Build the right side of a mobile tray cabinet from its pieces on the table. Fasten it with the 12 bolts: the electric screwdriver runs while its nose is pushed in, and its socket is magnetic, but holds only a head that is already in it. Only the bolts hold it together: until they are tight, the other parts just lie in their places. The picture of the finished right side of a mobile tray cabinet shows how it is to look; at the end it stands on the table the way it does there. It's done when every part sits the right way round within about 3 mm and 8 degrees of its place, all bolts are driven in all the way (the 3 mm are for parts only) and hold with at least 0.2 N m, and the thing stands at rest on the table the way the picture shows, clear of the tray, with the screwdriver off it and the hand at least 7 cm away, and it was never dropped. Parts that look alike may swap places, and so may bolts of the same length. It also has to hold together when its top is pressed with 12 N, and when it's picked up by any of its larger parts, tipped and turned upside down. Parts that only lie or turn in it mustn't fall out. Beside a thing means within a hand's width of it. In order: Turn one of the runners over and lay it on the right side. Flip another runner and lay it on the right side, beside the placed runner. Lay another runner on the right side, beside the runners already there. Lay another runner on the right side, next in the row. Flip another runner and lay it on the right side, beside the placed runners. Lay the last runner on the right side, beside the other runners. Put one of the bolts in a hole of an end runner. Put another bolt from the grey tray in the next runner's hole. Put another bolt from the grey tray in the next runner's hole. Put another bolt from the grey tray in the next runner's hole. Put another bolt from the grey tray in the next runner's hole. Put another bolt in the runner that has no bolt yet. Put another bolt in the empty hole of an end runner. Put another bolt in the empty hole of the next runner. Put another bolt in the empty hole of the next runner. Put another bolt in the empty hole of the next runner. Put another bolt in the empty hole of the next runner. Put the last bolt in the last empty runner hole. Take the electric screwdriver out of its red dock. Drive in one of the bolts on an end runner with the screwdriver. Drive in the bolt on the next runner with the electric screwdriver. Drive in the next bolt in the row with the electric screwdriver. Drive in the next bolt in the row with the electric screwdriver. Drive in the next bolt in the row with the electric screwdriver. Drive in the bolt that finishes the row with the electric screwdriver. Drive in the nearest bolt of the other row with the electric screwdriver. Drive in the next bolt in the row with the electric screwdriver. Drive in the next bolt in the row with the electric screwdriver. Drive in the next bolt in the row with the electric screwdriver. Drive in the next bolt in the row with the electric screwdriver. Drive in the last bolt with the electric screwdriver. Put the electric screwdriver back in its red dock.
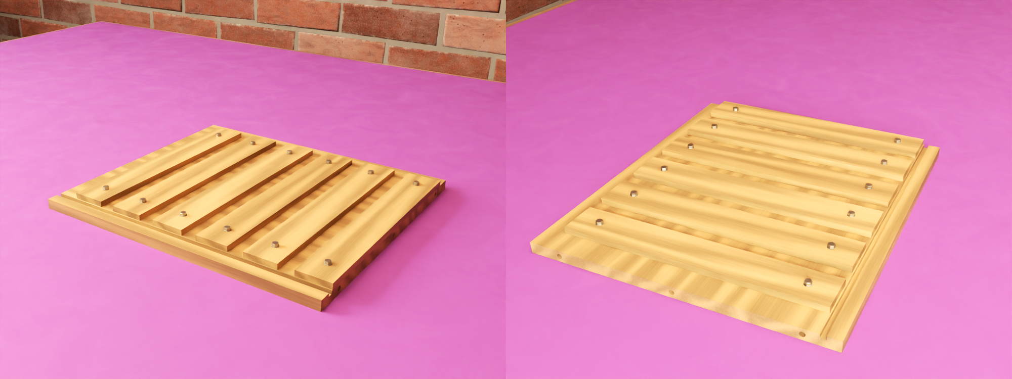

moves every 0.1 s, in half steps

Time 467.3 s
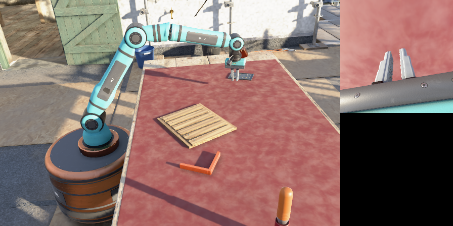C529 R581694681501600502406501534015

R591502636515502495500
R591500636514502493500
R587500636514502493500
R581502634514502493500
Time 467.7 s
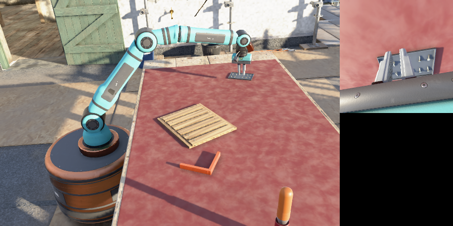C529 R595695702504599510406501535015

R574508628514502493500
R568514620513502494500
R558516599511502495500
R542516571509502496500
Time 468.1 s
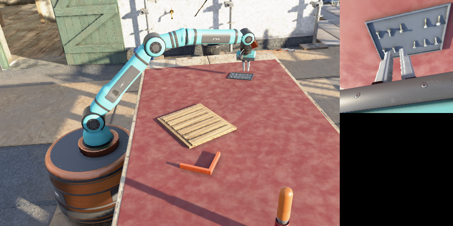C529 R606697720507599516407501536015

R527514540
R513508518
hold
hold
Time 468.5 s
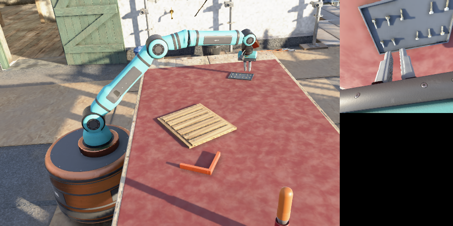C529 R608699724508598518407501537015

hold
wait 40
R499498498502500499503
R499498498508500498500
R497498495515500495494
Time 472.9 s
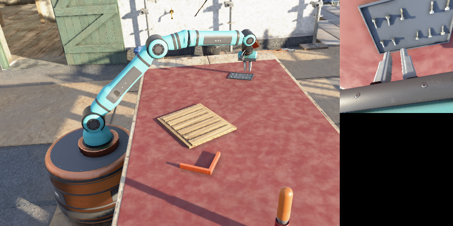C529 R608699724508598518407501537018

R496498491526498489500
R494500487535498485500
R493500486543498483500
R493502486547498481500
